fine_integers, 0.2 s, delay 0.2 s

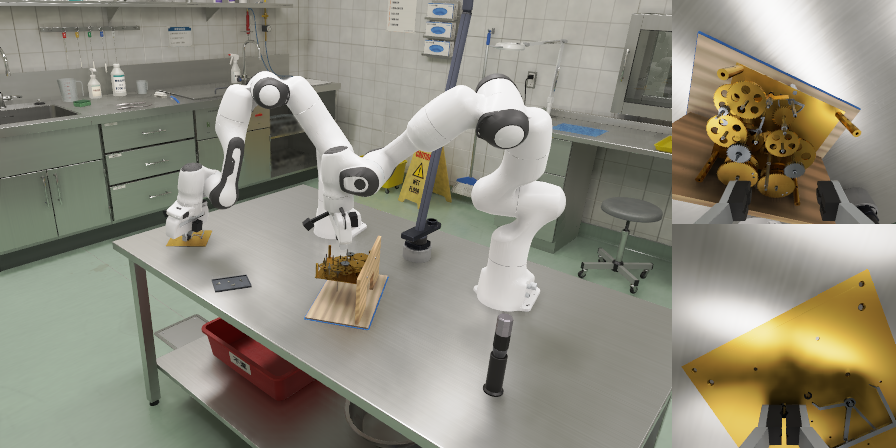R 509 -675 16, 5 -16 -99, -95 -30 0, 3. L 394 -17 183, -9 3 -100, -61 -79 3, 50. Camera 1508 967 858, -68 -62 -39, -68 73 3
50868,-67519,1636,24474,-17889,2120,303,39422,-1743,18304,-29708,10056,1451,4998

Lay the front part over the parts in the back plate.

50824,-67498,4416,24473,-17888,2136,31,39424,-1742,18310,-29709,10055,1451,4998
